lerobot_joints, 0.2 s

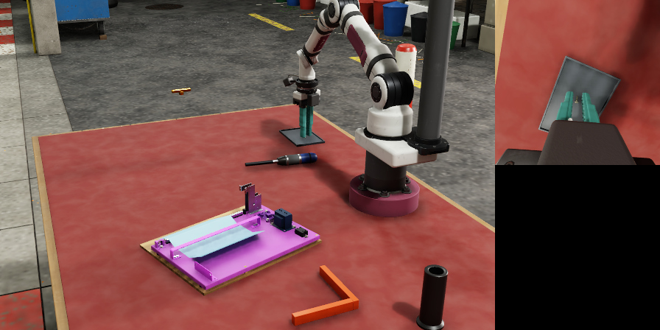R joints 91 55 80 -15 54 148, -12 -485 783, 0 0 -100, 96 29 0, 14. Camera 795 1218 1456, -31 -87 -38, -94 34 -2
{"j1.pos": 91.1, "j2.pos": 54.6, "j3.pos": 79.6, "j4.pos": -14.7, "j5.pos": 53.7, "j6.pos": 148.3, "grip.pos": 17}

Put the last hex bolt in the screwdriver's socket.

{"j1.pos": 91.3, "j2.pos": 55.4, "j3.pos": 79.5, "j4.pos": -14.5, "j5.pos": 53.0, "j6.pos": 148.5, "grip.pos": 13}
